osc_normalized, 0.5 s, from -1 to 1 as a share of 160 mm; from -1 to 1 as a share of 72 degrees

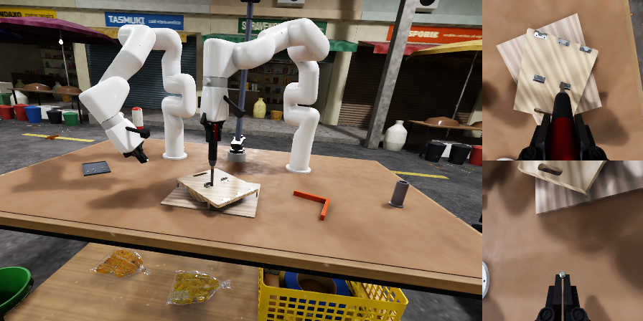R 392 -325 101, -28 44 -86, 93 -9 -35, 2. L 453 -27 231, 1 0 -100, 93 -36 1, 29. Camera 1171 142 391, -94 -9 -32, -12 99 7

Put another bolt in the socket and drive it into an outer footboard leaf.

[0.071, 0.402, -0.044, 0.177, -0.170, 0.353, 1.00, 0.005, 0.003, -0.006, 0.002, -0.002, 0.001, 0.65]
